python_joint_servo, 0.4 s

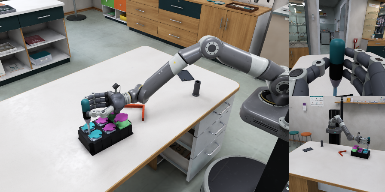R joints -31 62 19 72 119 52 -85, 641 715 228, 31 95 2, 95 -31 0, 30, tips 0 -28 176, 30 25 178, 0 25 178, -30 25 177. Torso joints 680. Base. Camera -129 1197 915, 55 -61 -57, -74 -67 1
arm.servo_j([-0.540, 1.089, 0.337, 1.260, 2.083, 0.900, -1.489])
arm.gripper.move(0.030)
arm.move_thumb(0.000, -0.028, 0.176)
arm.move_index(0.030, 0.025, 0.178)
arm.move_middle(0.000, 0.025, 0.178)
arm.move_ring(-0.030, 0.025, 0.177)
torso.move(0.680)
base.move(0.000, 0.000, 0.000)

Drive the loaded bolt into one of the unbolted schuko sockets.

arm.servo_j([-0.541, 1.094, 0.335, 1.258, 2.082, 0.892, -1.485])
arm.gripper.move(0.015)
arm.move_thumb(0.000, -0.004, 0.167)
arm.move_index(0.030, 0.011, 0.173)
arm.move_middle(0.000, 0.012, 0.174)
arm.move_ring(-0.030, 0.014, 0.174)
